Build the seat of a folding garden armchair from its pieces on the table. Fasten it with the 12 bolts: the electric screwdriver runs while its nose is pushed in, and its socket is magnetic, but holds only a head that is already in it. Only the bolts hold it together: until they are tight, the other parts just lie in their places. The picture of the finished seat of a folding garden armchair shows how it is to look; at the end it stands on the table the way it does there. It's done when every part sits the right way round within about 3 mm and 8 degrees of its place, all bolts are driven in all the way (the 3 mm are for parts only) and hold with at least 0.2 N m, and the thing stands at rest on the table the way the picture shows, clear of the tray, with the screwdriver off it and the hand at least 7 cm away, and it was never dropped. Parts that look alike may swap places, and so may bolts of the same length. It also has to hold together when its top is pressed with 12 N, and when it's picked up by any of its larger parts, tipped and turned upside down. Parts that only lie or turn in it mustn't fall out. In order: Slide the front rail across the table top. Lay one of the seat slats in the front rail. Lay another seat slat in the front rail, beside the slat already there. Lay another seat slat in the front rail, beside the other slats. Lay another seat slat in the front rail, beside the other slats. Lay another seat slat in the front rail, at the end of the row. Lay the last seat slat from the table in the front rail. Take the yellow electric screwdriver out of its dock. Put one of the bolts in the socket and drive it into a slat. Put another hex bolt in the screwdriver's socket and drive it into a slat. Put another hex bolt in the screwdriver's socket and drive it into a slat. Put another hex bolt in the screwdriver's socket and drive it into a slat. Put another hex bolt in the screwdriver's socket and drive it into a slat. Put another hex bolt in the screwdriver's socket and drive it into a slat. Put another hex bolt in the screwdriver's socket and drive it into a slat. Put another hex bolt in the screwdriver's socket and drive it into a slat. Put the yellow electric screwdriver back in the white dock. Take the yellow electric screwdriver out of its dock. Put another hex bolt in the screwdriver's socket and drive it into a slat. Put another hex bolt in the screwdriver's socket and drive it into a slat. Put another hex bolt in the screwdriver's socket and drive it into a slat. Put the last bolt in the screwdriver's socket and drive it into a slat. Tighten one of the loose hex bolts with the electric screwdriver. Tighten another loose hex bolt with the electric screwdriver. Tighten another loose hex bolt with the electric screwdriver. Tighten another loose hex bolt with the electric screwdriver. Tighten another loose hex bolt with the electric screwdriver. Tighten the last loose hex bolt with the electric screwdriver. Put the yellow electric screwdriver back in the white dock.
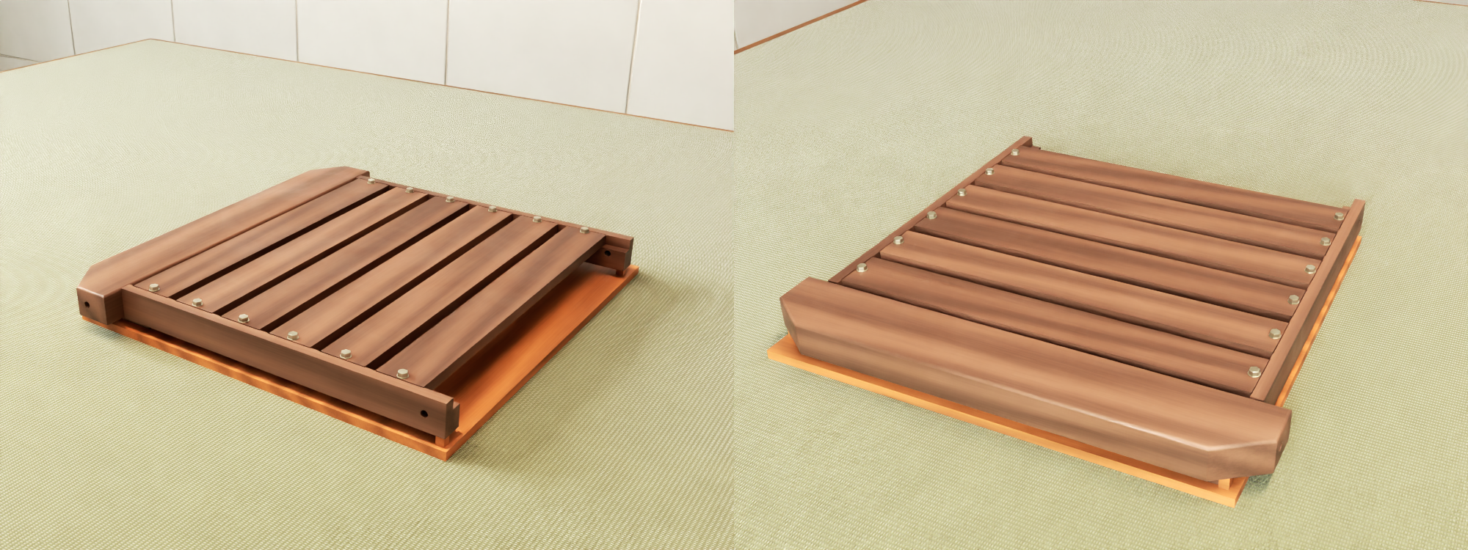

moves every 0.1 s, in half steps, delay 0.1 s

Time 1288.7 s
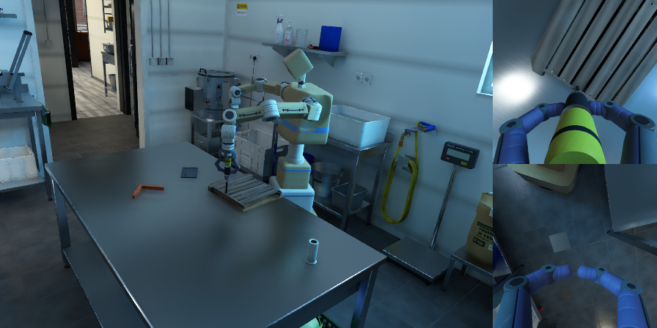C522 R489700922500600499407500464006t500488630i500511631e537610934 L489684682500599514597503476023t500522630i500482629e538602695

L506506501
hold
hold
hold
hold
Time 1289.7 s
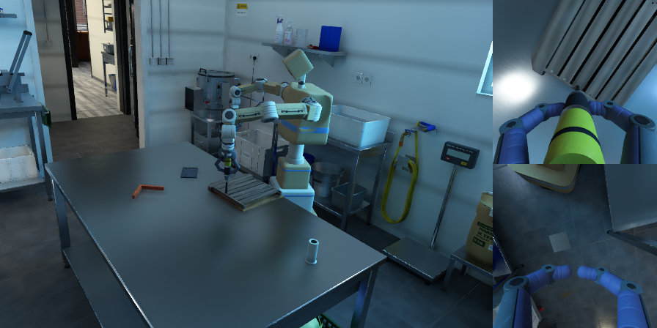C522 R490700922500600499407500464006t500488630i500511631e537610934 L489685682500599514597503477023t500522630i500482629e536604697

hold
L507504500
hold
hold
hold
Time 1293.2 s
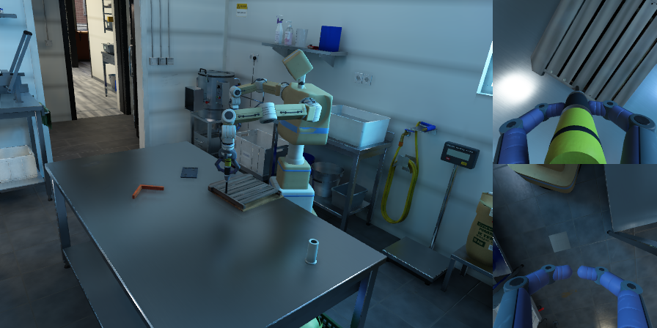C522 R489700922500600499407500464006t500488630i500511631e537610934 L489685682500599514597503477023t500522630i500482629e536606698

hold
hold
hold
L506504501500498500500
L504502500502494499500
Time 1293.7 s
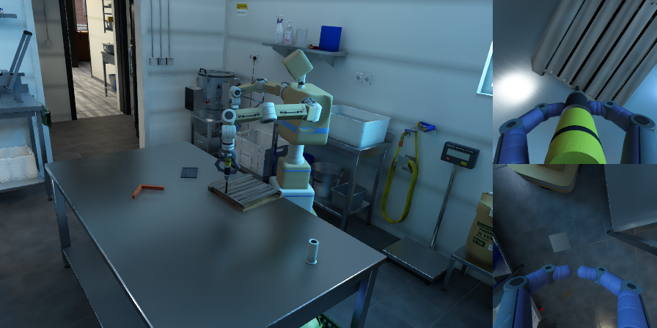C522 R489700922500600499407500464006t500488630i500511631e537610934 L489685682500599514597503477023t500522630i500482629e536606698

L506498498502490499500e500500500
L506498498502492499500
L508498497501494502500e506494491
L507496500501500502500e506492491
L507496500
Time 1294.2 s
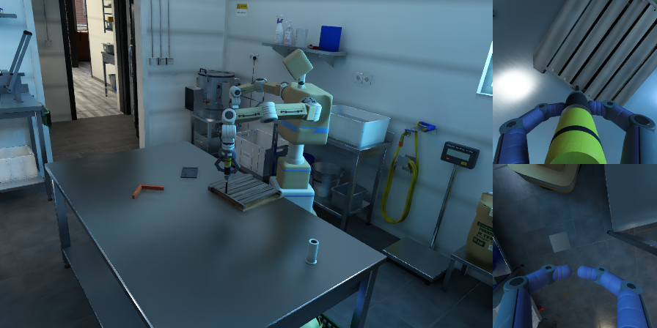C522 R489699922500600499407500464006t500488630i500511631e537610934 L489684682500599515598503483023t500522630i500482629e536605698

L506496501500498500500e502496499
L506494501500494500500
L506492501500500500500e503492498
L507490503500506500500
L507486500500502500500
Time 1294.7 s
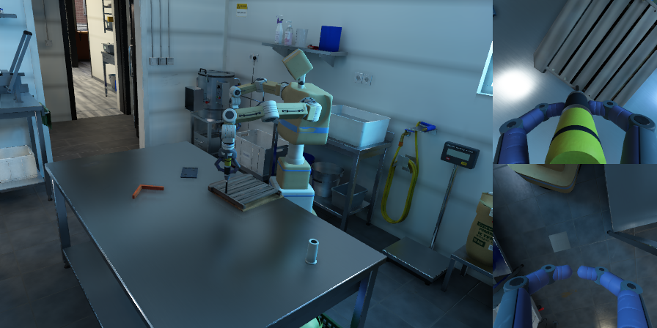C522 R489700922501600499407500464006t500488630i500511631e537610934 L489684682500599515598503482023t500522630i500482630e538603696

L505484497
L504488495500498500500
L504490495
hold
L506494501
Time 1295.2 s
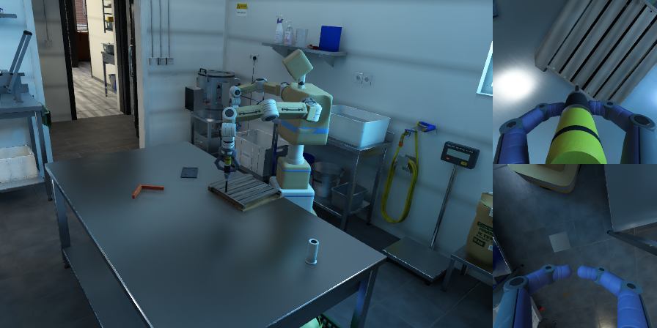C522 R489699922500600499407500464006t500488630i500511631e538610934 L489681680500599515599503483023t500522630i500482630e537602697

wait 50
Lt500480487
hold
hold
hold
hold
hold
hold
hold
hold
hold
hold
hold
hold
hold
hold
hold
hold
hold
hold
hold
hold
hold
hold
hold
hold
hold
hold
hold
hold
hold
hold
hold
L506494501
L507482500
L506468501e501478502
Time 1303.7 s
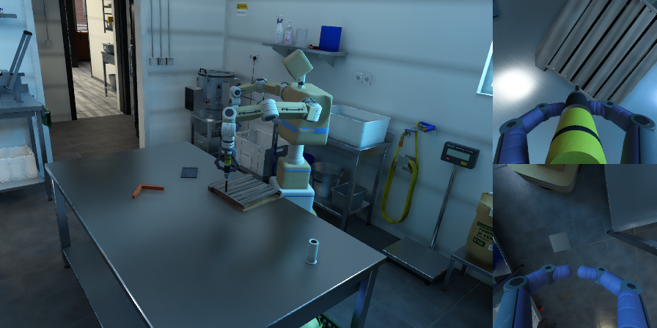C522 R489699922500600499407500464006t500488630i500511631e538610934 L489681680500599515598503483023t500522630i500482630e537601697

L507454503
L507452503e502468503
L507458503
L506468501
hold
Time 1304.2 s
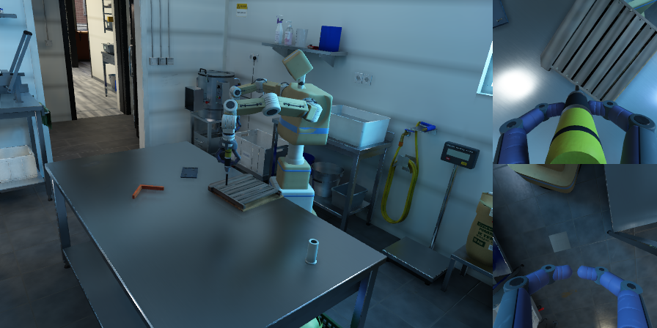C522 R489699922500600499407500464006t500488630i500511631e538610934 L489671681500599515598503483023t500522630i500482630e538594696

L506494501
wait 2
L506496501
B500500502
L506496501 B500500508
B500499518
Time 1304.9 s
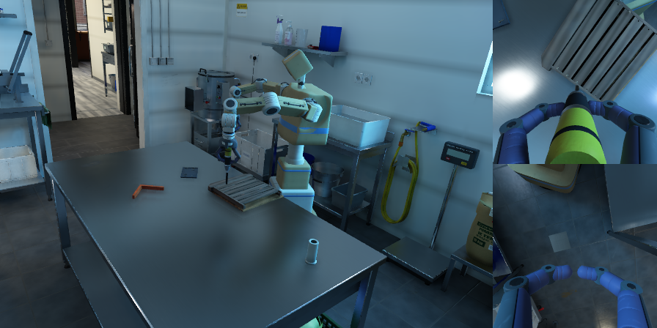C522 R489699922500600499407500464006t500488630i500511631e537610934 L489670680500599515598503483023t500522630i500482630e538593697

B500498527
B500498536
B500498545
B500497553
B500496562
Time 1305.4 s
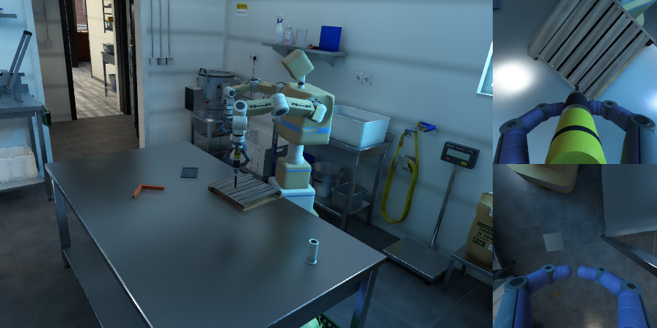C522 R477700911501600499411500454006t500488630i500511631e524610928 L503670671498599515600503494023t500522630i500482630e550593692

B500496569
B500496574
B500496578
B500496580
B500496583
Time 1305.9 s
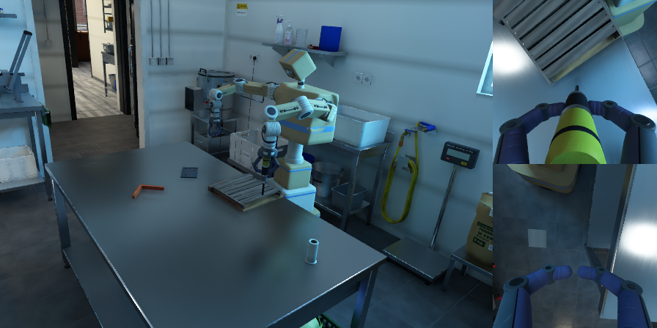C522 R454699880501600500426500433006t500488630i500511631e495610908 L539670654495599514598503519023t500522630i500482630e580593687

B501496584
B501496584
B500495585
B500495581
B500496577
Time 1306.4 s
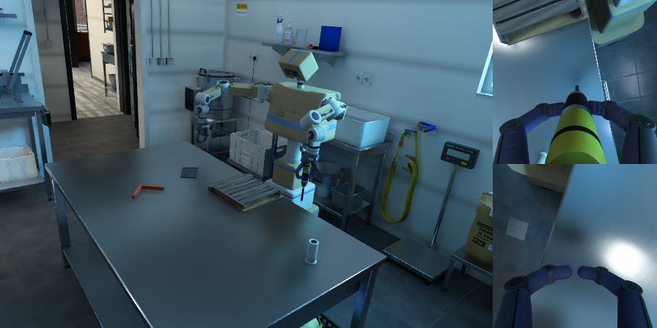C522 R438699836501600500449500414006t500488630i500511631e468610875 L587670646491599512588503548023t500522630i500482630e616593690

B500497572
B500496568
B500496560
B500497554
B500498545
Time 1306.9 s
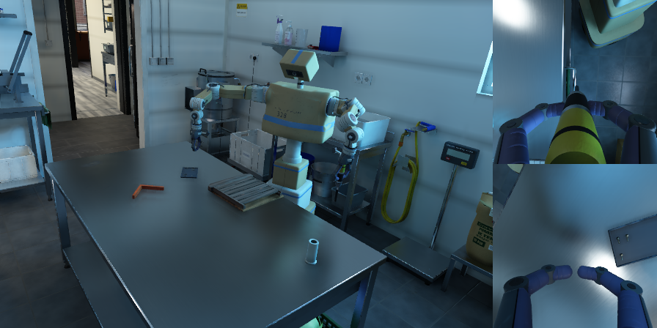C522 R435699797501600500473500404006t500488630i500511631e454610843 L628670651488599509573503568023t500522630i500482630e644593701

B500498536
B500499527
B500499518
hold
hold
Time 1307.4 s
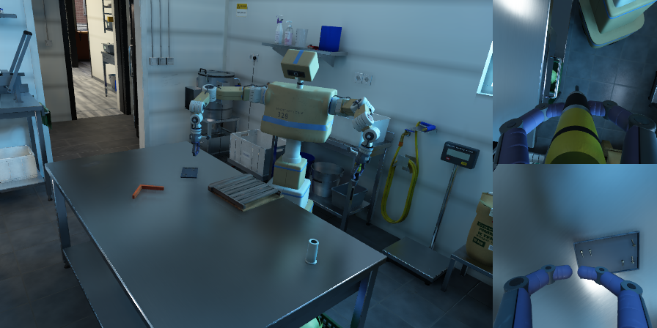C522 R437699778501600500485500401006t500488630i500511631e450610826 L646670657487599507564503577023t500522630i500482630e656593709

hold
hold
hold
hold
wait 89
R502502499500496500500 L496496509500504500500
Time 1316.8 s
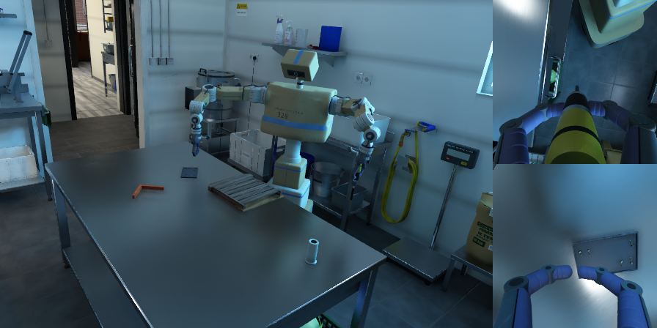C522 R437699778501600500485500401006t500488630i500511631e450610826 L646670657487599507564503577023t500522630i500482630e656593709

R495514489503486501500 L477498519498514504500
R490530478506476501500 L457498532498526508500
R487542473507468500500 L445496540498534511500
R486548471507466500500 L437496542496538512500
R488548477506472501500 L433496543494542513500
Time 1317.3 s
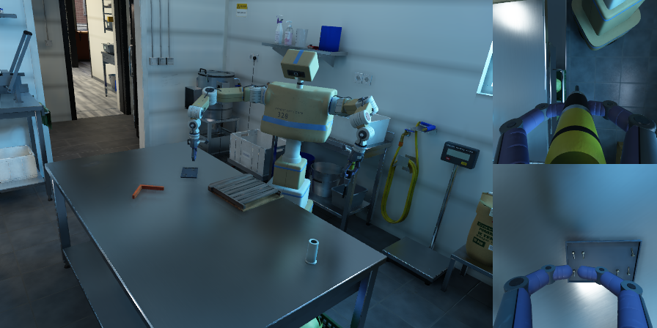C522 R434707773501600505504505400006t500488630i500511631e452613817 L637670663483598508577508563023t500522630i500482630e662591710

R493540485503482501500 L435498544494542513500
R497534492501490502500 L435496544494540513500
R499532498501494502500 L434496545494540513500
R500530500 L434496545494540513500
R501524502 L434496545492540514500
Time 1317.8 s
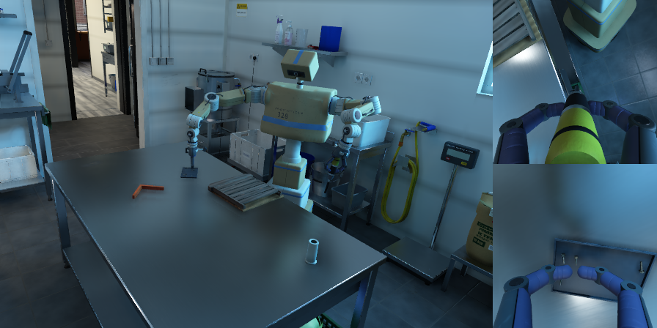C522 R432718770500600508517508402006t500488630i500511631e456619805 L619670674476597510593520530023t500522630i500482630e667590711

R503512501498500501500 L435494544492538514500e490498499
L434494542491540515500
R502496503 L436494541491538515500
L436496541490538514500
L437496542490538514500
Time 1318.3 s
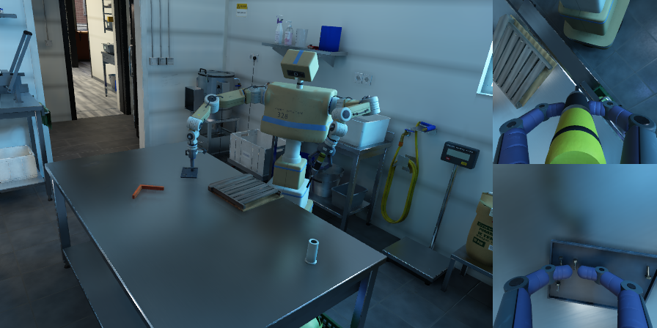C522 R432721770500600507517507402006t500488630i500511631e457622804 L603670684469594512595531498023t500522630i500482630e666590711

L438496544488538515500
L440494543488538515500
L437494542488538515500e472498497
L437494542486538516500
L439494541486536516500
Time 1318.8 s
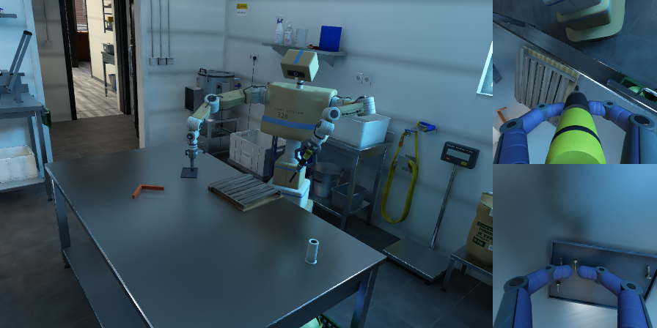C522 R432721770500600507517507402006t500488630i500511631e457622805 L583670696461591514581541458023t500522630i500482630e660591710

L439494541486536516500
L439496541486536516500
L437496542485536517500
L437496542484536515500
L436496541482536516500e452500502
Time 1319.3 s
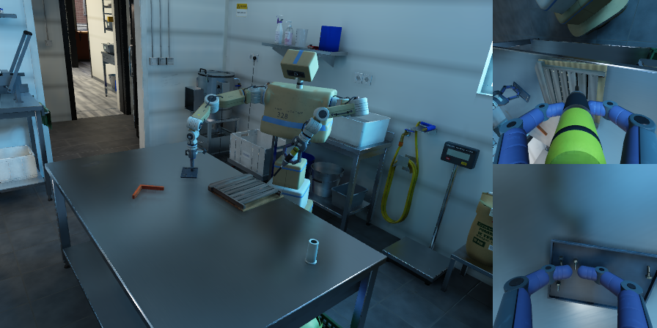C522 R432721770500600507517507402006t500488630i500511631e457622805 L566669707454587517556543430023t500522630i500482630e652592709

L436496541482534516500
L438496540482534516500
L437496542482534516500
L434494542480534517500
L433494540480534517500
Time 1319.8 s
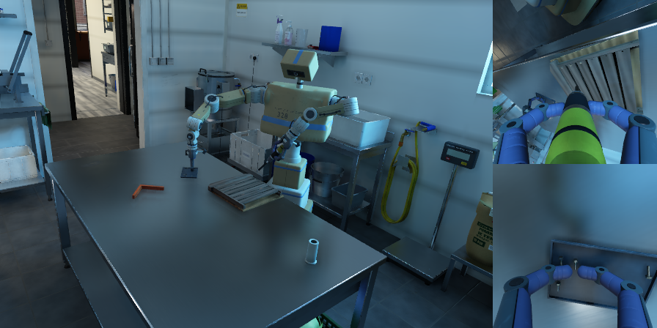C522 R432721770500600507517507402006t500488630i500511631e457622804 L548669717448583519525536410023t500522630i500482630e639593710

L436494538480532517500
L439496539479532518500e449504516
L441496538479532518500
L438496540477532517500
L436496541477530517500
